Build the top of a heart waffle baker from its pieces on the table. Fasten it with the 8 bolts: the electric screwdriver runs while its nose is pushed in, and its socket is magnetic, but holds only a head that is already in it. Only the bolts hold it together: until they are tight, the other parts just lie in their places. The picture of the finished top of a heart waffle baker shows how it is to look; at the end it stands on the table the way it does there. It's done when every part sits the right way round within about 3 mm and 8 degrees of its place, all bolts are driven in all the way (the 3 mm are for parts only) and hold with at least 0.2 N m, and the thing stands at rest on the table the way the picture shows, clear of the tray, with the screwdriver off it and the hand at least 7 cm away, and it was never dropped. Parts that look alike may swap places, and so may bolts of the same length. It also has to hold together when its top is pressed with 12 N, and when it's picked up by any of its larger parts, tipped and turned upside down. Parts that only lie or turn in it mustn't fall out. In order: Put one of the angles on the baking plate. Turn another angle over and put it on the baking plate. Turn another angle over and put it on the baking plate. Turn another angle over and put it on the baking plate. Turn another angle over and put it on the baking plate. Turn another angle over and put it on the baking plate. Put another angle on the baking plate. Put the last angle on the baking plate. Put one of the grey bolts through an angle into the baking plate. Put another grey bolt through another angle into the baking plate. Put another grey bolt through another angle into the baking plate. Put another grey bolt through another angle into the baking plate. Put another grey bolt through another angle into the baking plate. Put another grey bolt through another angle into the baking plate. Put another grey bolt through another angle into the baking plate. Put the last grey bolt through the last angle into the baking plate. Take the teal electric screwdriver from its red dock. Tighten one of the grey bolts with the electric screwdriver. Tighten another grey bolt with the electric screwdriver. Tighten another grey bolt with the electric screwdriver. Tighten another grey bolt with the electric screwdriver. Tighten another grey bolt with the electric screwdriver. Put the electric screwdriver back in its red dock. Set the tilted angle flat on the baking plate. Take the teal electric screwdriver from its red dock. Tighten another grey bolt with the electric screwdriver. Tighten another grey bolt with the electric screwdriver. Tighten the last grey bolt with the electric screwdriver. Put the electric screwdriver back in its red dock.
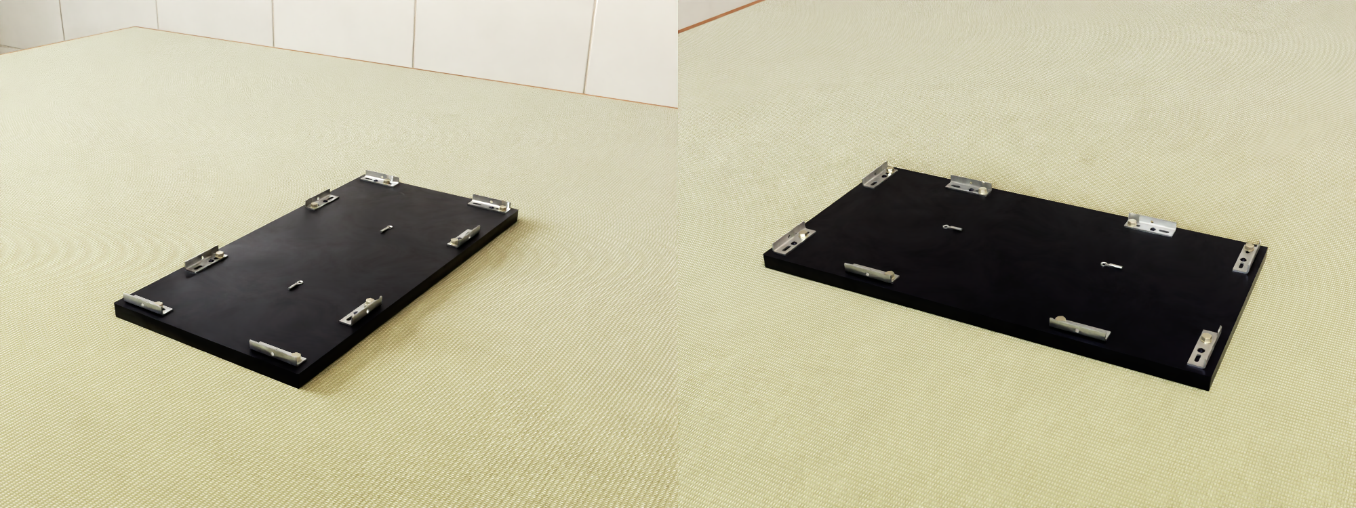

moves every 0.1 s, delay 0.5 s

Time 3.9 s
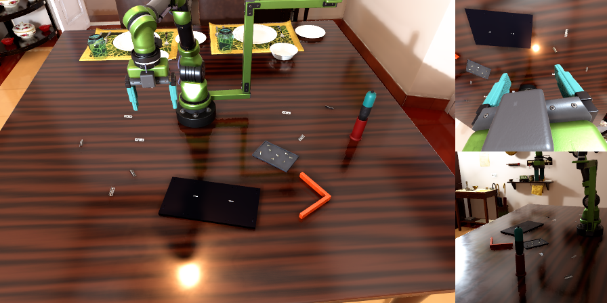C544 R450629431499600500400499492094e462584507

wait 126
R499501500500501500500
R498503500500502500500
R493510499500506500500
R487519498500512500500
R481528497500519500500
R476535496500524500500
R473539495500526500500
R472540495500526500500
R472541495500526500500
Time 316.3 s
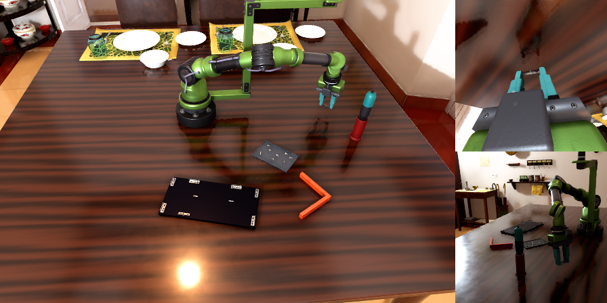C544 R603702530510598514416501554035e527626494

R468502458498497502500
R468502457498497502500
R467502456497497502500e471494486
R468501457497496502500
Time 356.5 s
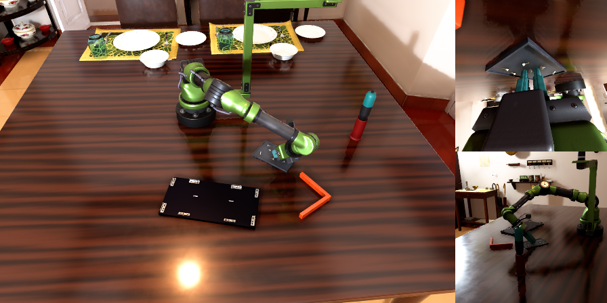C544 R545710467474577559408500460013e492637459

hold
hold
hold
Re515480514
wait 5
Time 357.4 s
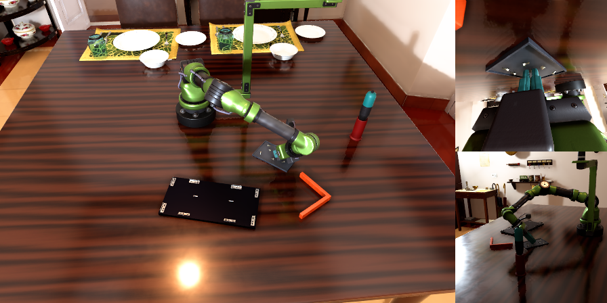C544 R545710467474577559408500460006e492638459

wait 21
R500499500
R500495500
R499487498498498499500
R498482495496496498500
R494483490493490496500
R489488485490483494500
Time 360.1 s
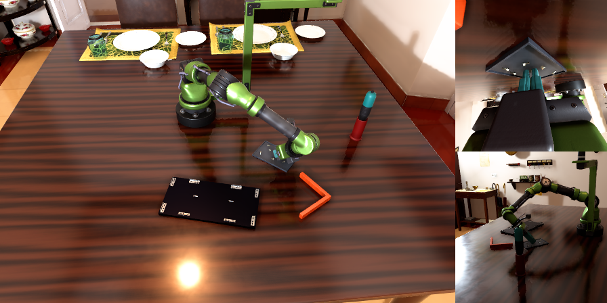C544 R545710467474577559408500460006e496632463

R486495479487477491500
R485500475485473489500
R485501473486471486500
R486501473488471485500e469481502
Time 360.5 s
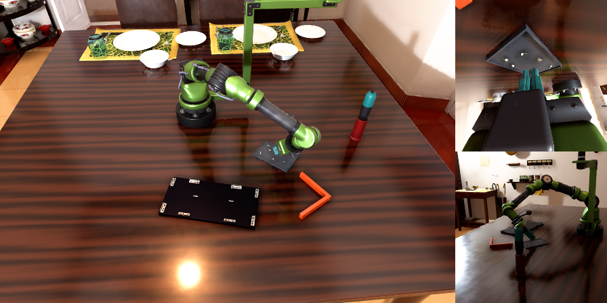C544 R544704465473580554411500455006e495628464

R487502474490471484500
R487502476492471483500
R485501477496471488500
R485501478498471495500
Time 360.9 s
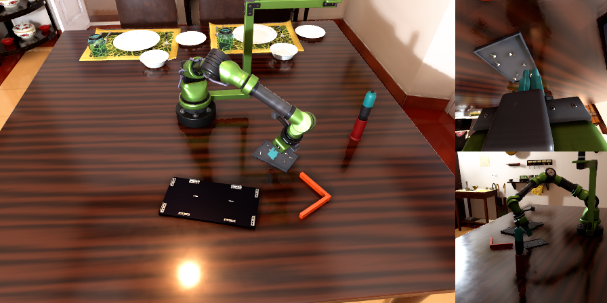C544 R539702457471591530429500430006e490618468

R483500478500472504500
R481499478500472512500
R479499477498471517500
R479499476495470519500e517501502
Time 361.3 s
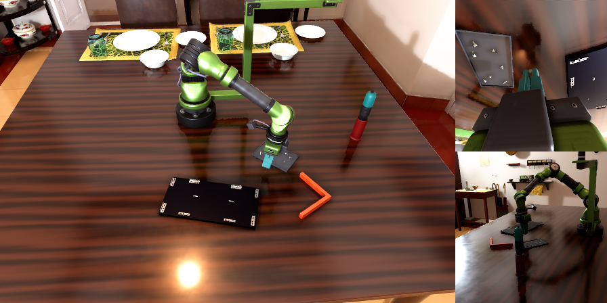C544 R532703444489599503473500404006e475611469

R480498474492471519500
R481498473491472518500
R484498475490473516500
R486500477489475514500
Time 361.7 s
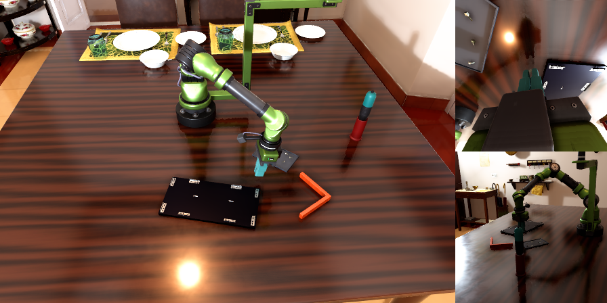C544 R524703434480598496517500401006e473611468

R490506482491482510500
R493512489493489506500
R497512495496494503500e501506495
R500507498
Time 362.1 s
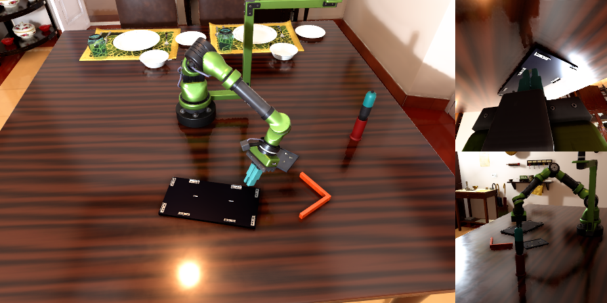C544 R516702424461589475554500416006e479611470

R500504500
R500501500
hold
hold
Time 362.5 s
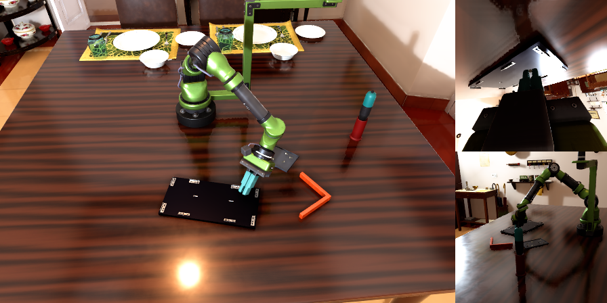C544 R511706416458577451576500435006e482610471

hold
hold
hold
R501501500
R502502499
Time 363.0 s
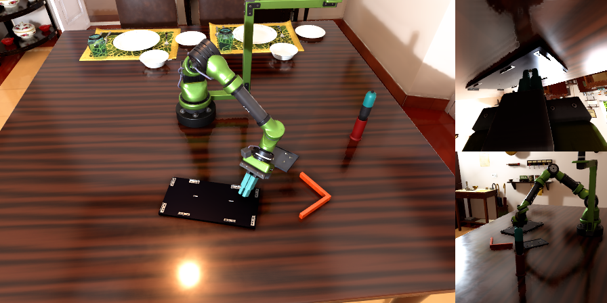C544 R511707416459576450577500436006e482612469

R501503499
R500503500
hold
R499502500
R499502500
R499503500
R500504500
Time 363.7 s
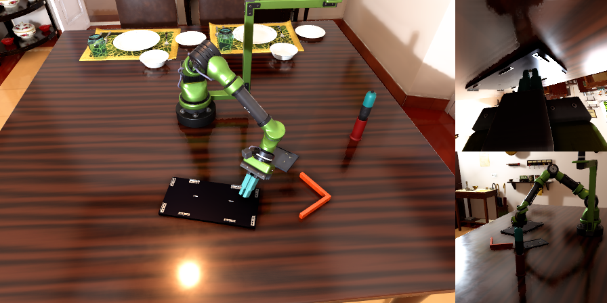C544 R512708415459576450577500436006e483612469

R500500500
hold
hold
hold
hold
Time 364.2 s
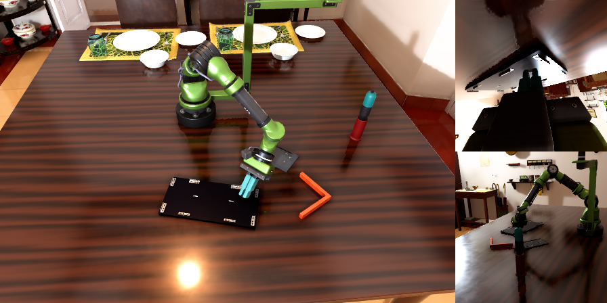C544 R512708415459576450577500436006e483613469

hold
hold
R499500500500500500519
hold
R500500500
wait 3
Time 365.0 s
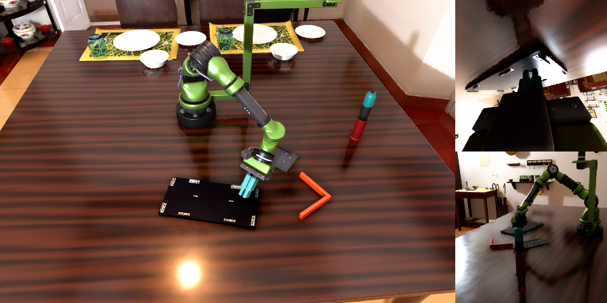C544 R512708415459576450577500436006e483613469

hold
hold
hold
hold
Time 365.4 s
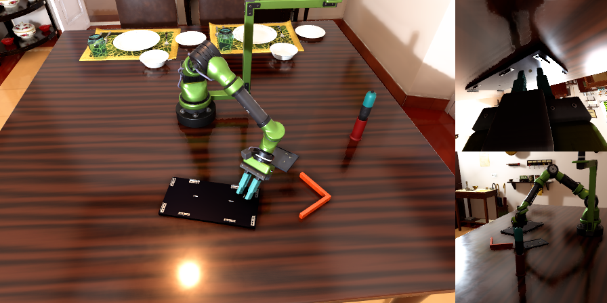C544 R512708415459576450577500436025e483612469

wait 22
R500497500
R500494500
R500491500498500501500
R500489500495500504500
R500490500490500509500
R500493500486501513500
R500495501482501515500
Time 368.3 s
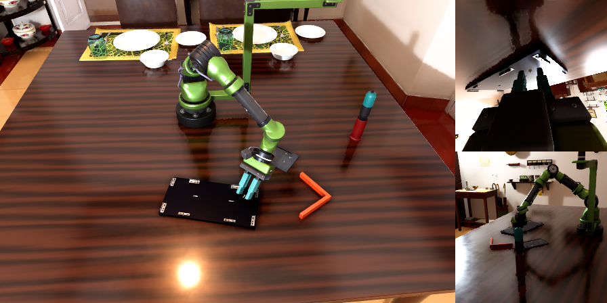C544 R512708415459576450577500436025e483612469

R500495501481501516500
R501496501484500513500
R501499501489500509500
R500502501494500505500
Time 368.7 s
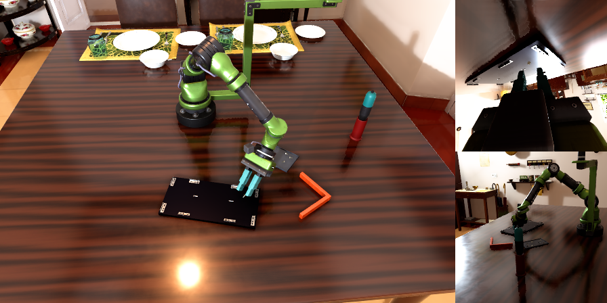C544 R511704415455571446577500436025e487611472

R500504501498500502500
hold
hold
hold
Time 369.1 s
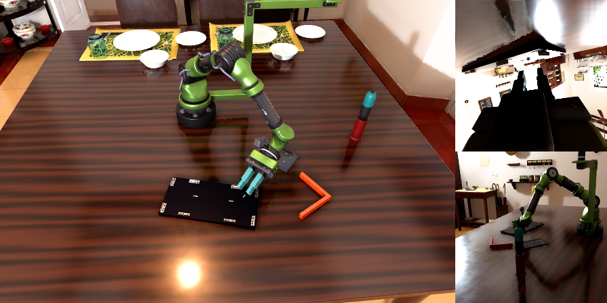C544 R512701416441541430576500435025e502616475

hold
hold
hold
hold
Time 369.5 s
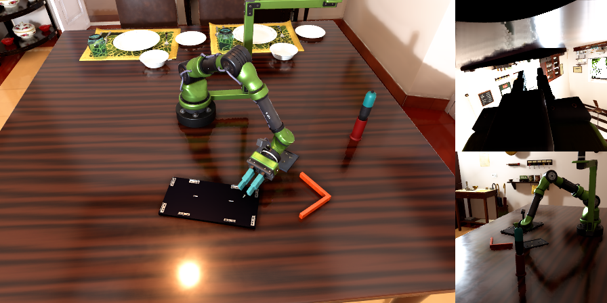C544 R512702416439534429576500435025e505619475

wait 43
R500501500500500500488
R500503500
R500504499
R501504499500499500500
R501504500
R500505500
R500506500
R500504500
R500503500
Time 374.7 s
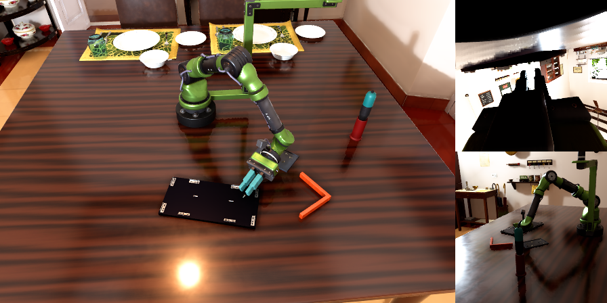C544 R512703416439534429576500435013e506620475

R500503500
R500502500
R500502500
R500502500
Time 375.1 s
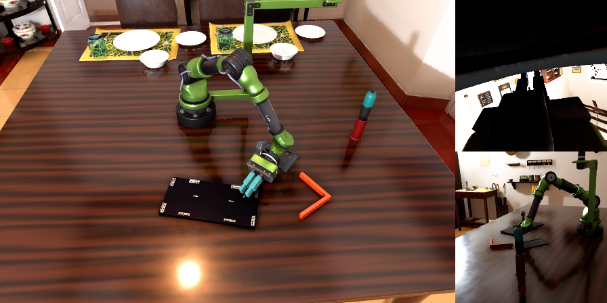C544 R512706416440534428577500436013e506621474

R500502500
R500503500
hold
R500502501
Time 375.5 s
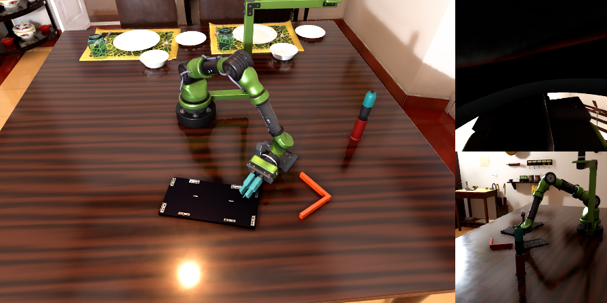C544 R512707416440534428577500436013e507622474

hold
hold
hold
hold
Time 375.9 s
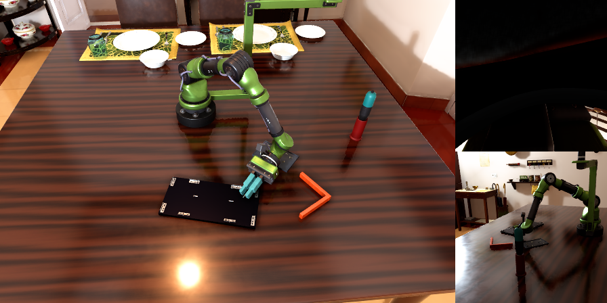C544 R512707415440534428577499436013e507623474

hold
hold
hold
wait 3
Re537495538
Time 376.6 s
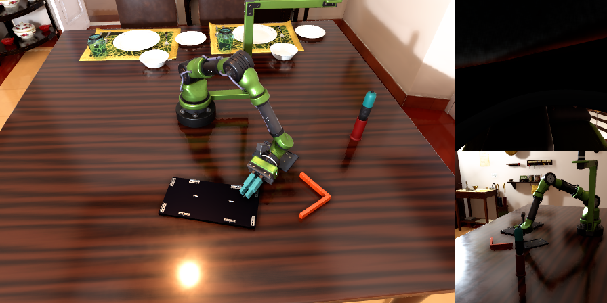C544 R512707416440534428577500436013e507623474

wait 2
R499502501
hold
R499502500500500500487
R500501500
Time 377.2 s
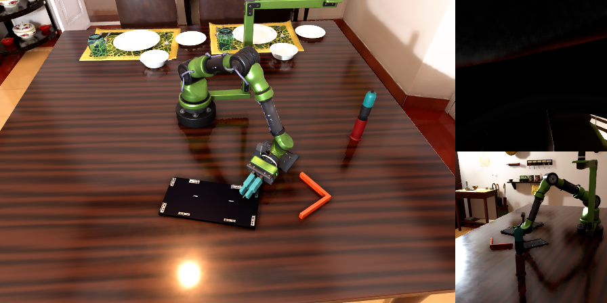C544 R512707416440533428577500436013e512622479

hold
R499501501501500500500
hold
R500501500
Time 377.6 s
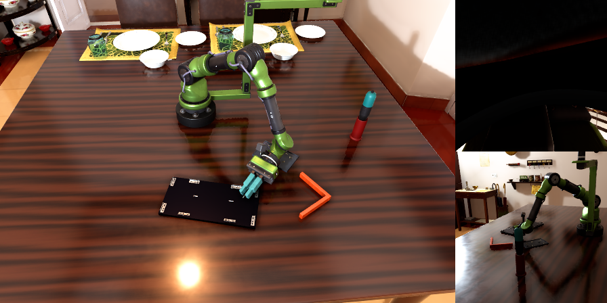C544 R512707416440534428577500436013e516621484

hold
hold
hold
hold
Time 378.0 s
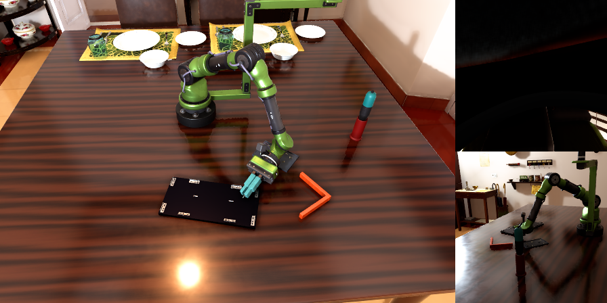C544 R512707416440534428577500436006e516621484

hold
Re511500513
hold
hold
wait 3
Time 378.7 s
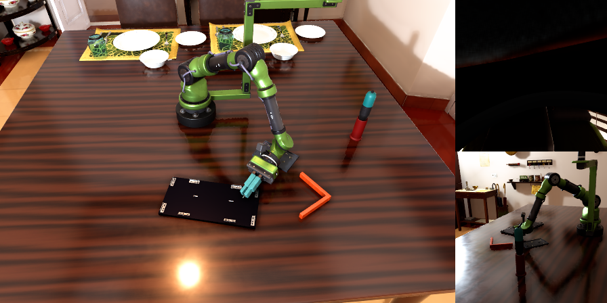C544 R512707416439534428577500436006e516621484

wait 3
R499500500
R499498500
R500494500
R500487499501501499500
R500481498503503497500
R499483496507508493500
R498489492511513488500
R498498489515517483500
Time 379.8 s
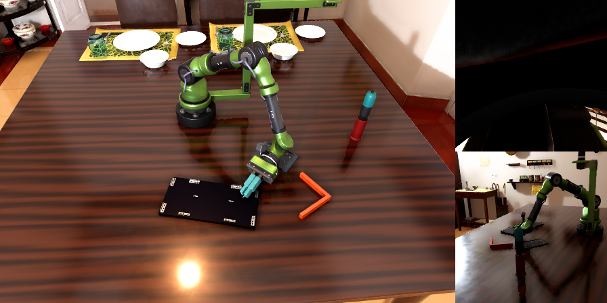C544 R512707416440534428577500436006e519621487

R500504488516520479500
R501505487515522477500
R502505486514522475500
R503505486511522473500
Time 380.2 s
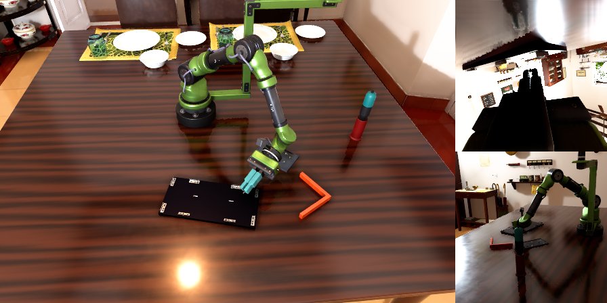C544 R512700415437541434573500431006e514615487

R505504486509522473500
R506503485506522472500
R505503485504522472500
R505502484502521473500
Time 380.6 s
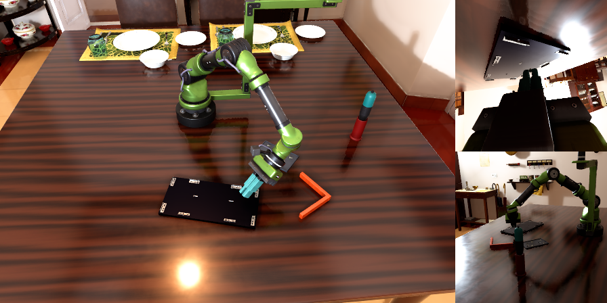C544 R511700410440572466548499413006e504615478

R504502485500519475500
R503506488498515481500
R503512492498510488500
R502512496499505494500
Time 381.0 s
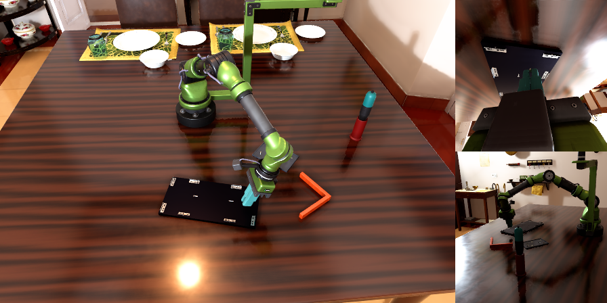C544 R513702404464593492520500402006e492619467

R500508499
R500504500
R500502500
hold
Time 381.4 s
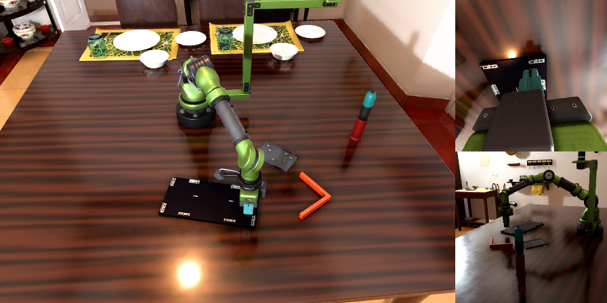C544 R515704397504600499487499401005e479620463

hold
hold
hold
hold
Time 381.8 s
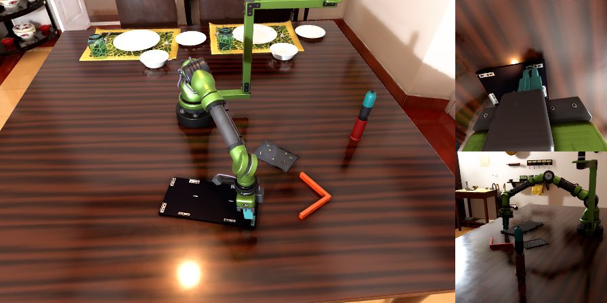C544 R516708396510599498483499402005e477622461

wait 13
R500502500
hold
R501502500
R501502500
R500502500
R499502500
R500502500
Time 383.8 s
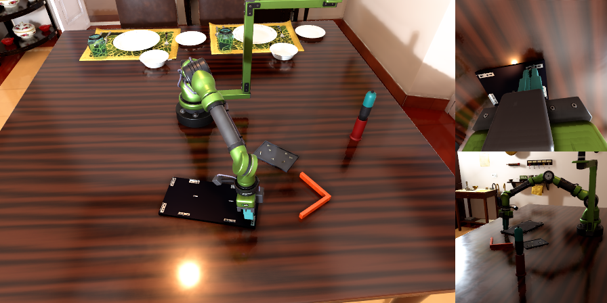C544 R516708396510600498483499402005e477622461

hold
R500501500
R500502500
R500503500
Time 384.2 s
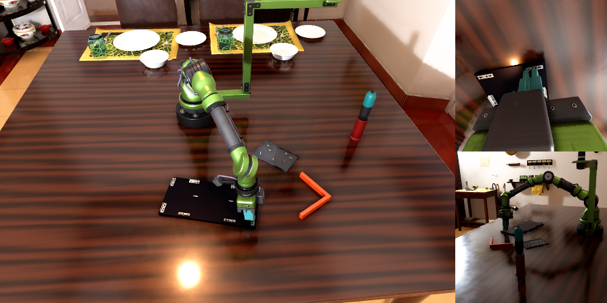C544 R516709396510600498483499402005e477622461

hold
R499503501
hold
R499504501
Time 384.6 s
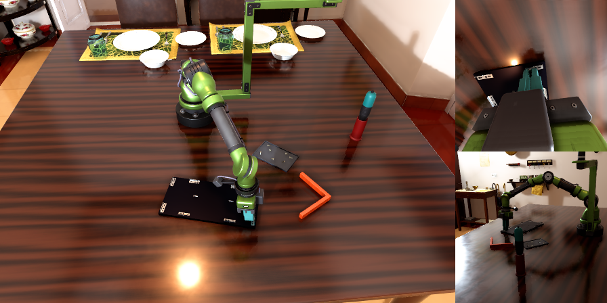C544 R516709396510600498483499402005e477623461

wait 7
R499503501500500500515
R499503501500500500505
R499503501501500501500
hold
hold
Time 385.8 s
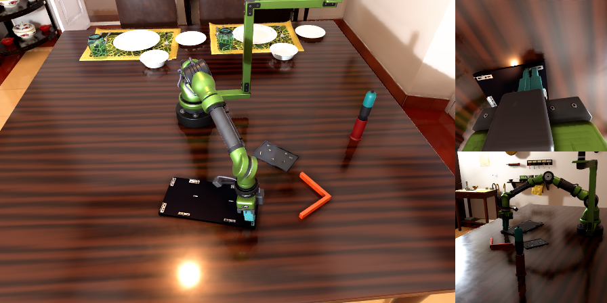C544 R516709395510599497483499402005e477623461

R500500500
R500498499500500500540
R500497499500500500540
R500496500499500500540
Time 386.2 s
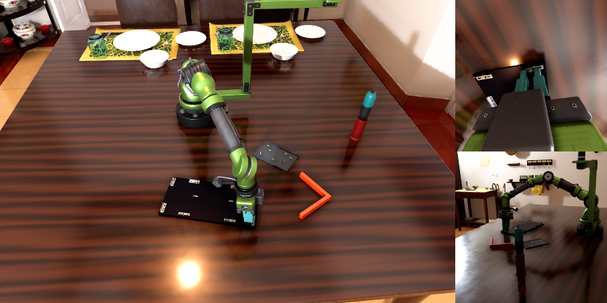C544 R516710396510599498482499402015e477623461

R501497500499500500540
R501498500500500500531
R500500500
hold
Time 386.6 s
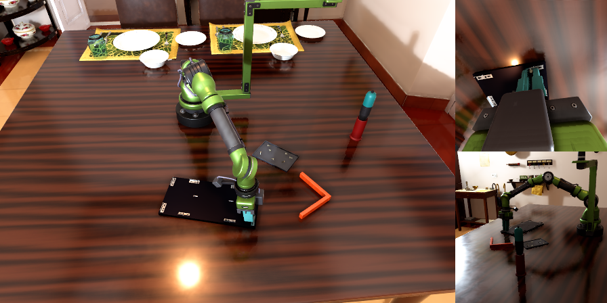C544 R516710396510600498483500402010e477623461

hold
hold
hold
hold
